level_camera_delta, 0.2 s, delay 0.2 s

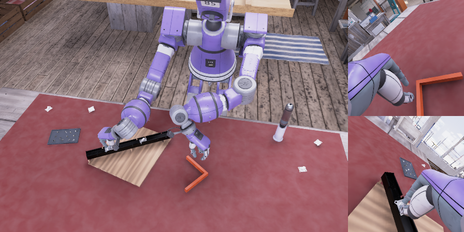R -307 1008 832, -7 99 12, -89 -12 44, 0, tips 15 37 124, 16 56 126, 7 45 64, -10 42 57. L 102 984 756, 0 100 0, -90 0 44, 9, tips 15 -30 125, 15 -64 126, 7 -44 74, -10 -40 66. Base. Camera 1082, 0 70 72, 100 1 0

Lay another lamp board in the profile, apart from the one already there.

R499504503491500496500t501507498i501493498m500500500r500500500 L500500500500500500499t499501500i500500500m500500500r500500499 B500500500
